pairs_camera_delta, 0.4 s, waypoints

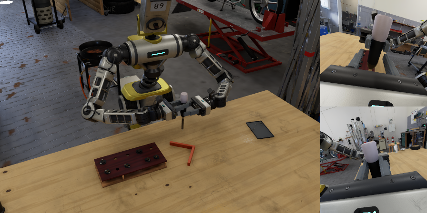R 113 -14 1416, 90 -29 32, 43 50 -76, 29. L 107 17 1433, -91 23 -36, -42 -49 76, 56. Base. Camera 1794, 0 -84 -55

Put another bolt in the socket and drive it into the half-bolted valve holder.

R: position x=+0 y=-1 z=-1 rotation rx=+0.0 ry=+0.0 rz=-0.1 grip=-28 | L: position x=+0 y=+0 z=+0 rotation rx=+0.2 ry=-0.2 rz=+0.4 grip=-40 | base forward=+0 left=+0 turn_left=+0.0
